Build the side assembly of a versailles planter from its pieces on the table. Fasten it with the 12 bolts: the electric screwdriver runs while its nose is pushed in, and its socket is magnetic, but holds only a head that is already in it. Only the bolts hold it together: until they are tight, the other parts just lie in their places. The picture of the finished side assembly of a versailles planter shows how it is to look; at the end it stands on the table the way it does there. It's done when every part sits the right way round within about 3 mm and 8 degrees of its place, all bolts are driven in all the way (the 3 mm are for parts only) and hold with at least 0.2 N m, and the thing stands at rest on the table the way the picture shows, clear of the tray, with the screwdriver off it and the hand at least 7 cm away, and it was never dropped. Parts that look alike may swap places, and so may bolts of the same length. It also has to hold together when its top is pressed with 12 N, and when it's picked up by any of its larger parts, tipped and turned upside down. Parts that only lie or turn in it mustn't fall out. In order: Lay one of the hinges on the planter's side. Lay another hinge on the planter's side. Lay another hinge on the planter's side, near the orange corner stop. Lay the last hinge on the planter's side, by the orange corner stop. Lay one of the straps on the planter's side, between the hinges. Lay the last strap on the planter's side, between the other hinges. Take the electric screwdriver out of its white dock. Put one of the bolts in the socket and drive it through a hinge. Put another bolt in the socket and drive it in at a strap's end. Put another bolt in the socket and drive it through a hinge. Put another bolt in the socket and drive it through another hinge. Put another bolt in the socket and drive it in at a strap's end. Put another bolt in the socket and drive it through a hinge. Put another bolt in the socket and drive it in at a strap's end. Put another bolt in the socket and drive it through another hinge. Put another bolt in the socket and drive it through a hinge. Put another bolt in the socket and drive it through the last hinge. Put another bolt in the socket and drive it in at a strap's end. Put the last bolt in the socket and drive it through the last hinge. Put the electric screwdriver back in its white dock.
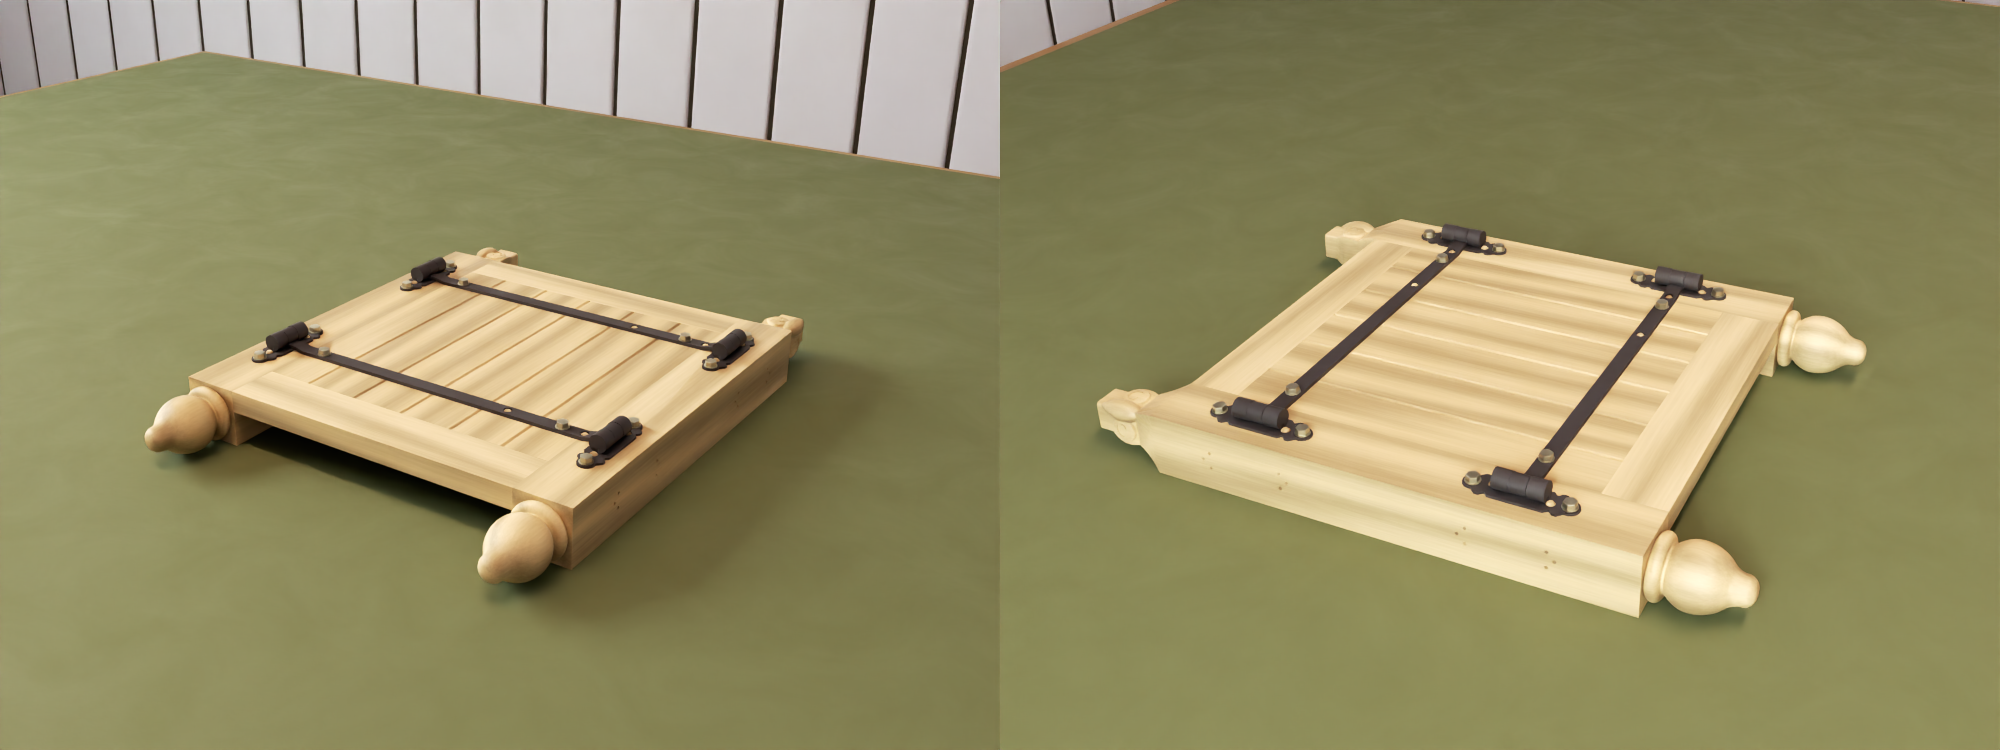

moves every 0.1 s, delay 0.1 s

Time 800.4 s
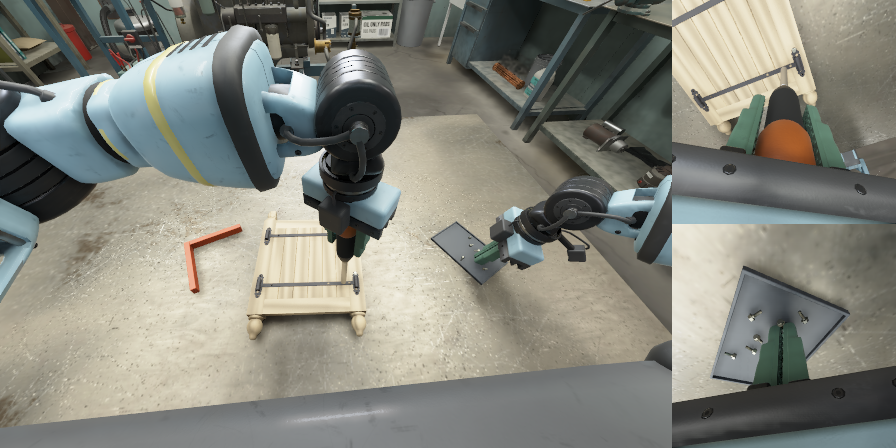C552 R579622319476597508469500405002e636537258 L501580301499600500584501446038e425531292 E495552

hold
hold
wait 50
R500499500 L500500500
R500493500 L500501500
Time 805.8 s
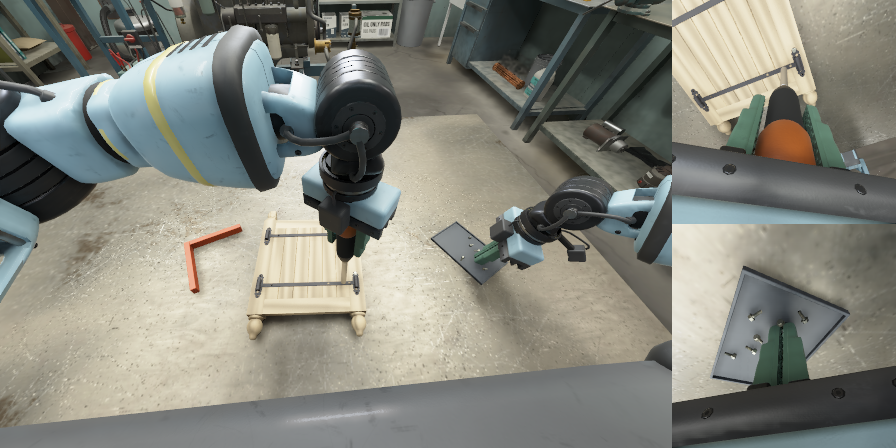C552 R579622319476597508469500405002e636537258 L501580301499600500584501446038e425531292 E495552

R498486500501497501500e503502494 L500502500
R495481499502493502500 L500504500
R490484499504486502500 L500506499
R484489500506478504500 L500508500
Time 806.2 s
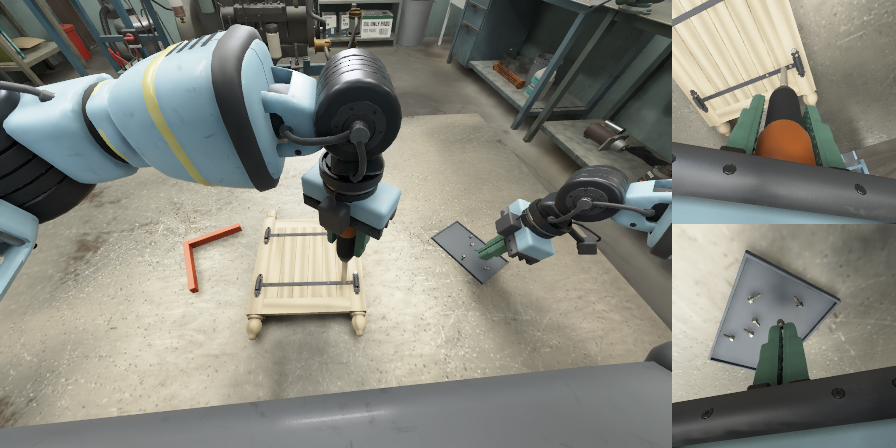C552 R582615321473596508477502403002e642537259 L506580303499600500585501447038e429532294 E495552

R481495499508473505500 L500510500
R481498498510471505500 L501510500
R481498498511471505500 L501511500
R481498499511471506500 L500512501
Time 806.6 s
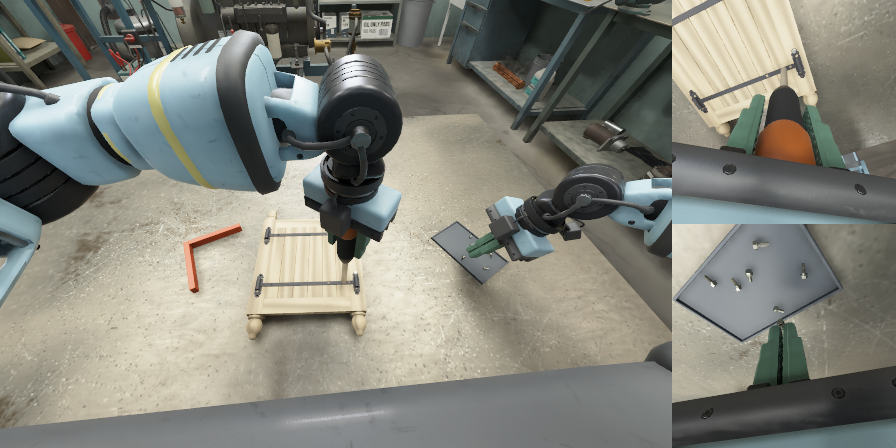C552 R574613320464593508517515403002e641538260 L506581304499600501585501447038e430532294 E495552

R480498499512471506500 L500512501
R480497499513472506500
R480497499514472506500e498500504
R480498499515472506500
